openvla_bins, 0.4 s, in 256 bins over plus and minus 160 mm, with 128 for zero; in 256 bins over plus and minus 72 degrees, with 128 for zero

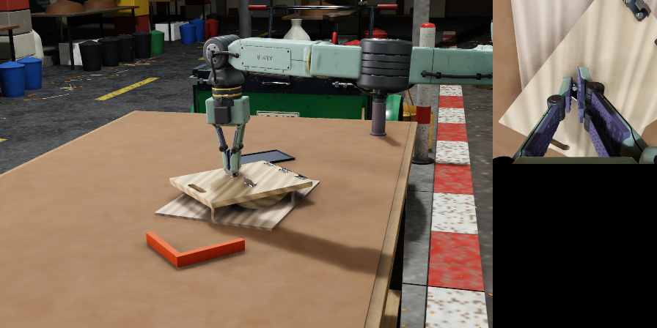R -33 -1 1503, 5 96 26, 95 3 -30, 6. Base. Camera 483, -2 -96 -28

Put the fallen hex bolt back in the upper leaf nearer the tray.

128 127 129 128 128 128 1 128 128 128
